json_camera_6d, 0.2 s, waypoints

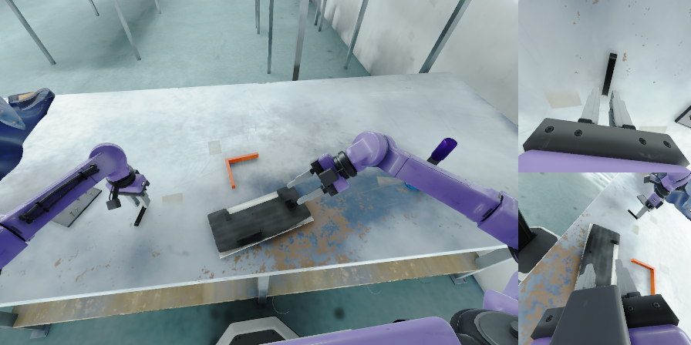R 101 52 608, -78 50 39, -53 -85 3, 39. L -381 96 742, 0 62 78, -100 -7 5, 21. Base. Camera 675, 0 -62 -78
{"right": {"position": [0.101, 0.052, 0.608], "rotation": [-0.342, 0.186, -0.921, -0.532, -0.846, 0.027], "gripper": 0.039}, "left": {"position": [-0.381, 0.096, 0.742], "rotation": [-0.085, 0.781, -0.618, -0.996, -0.065, 0.054], "gripper": 0.021}, "base": [0.000, 0.000, 0.000]}

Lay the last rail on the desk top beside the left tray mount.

{"right": {"position": [0.101, 0.052, 0.608], "rotation": [-0.341, 0.186, -0.921, -0.532, -0.847, 0.026], "gripper": 0.039}, "left": {"position": [-0.383, 0.100, 0.749], "rotation": [-0.084, 0.781, -0.619, -0.996, -0.065, 0.054], "gripper": 0.021}, "base": [0.000, 0.000, 0.000]}
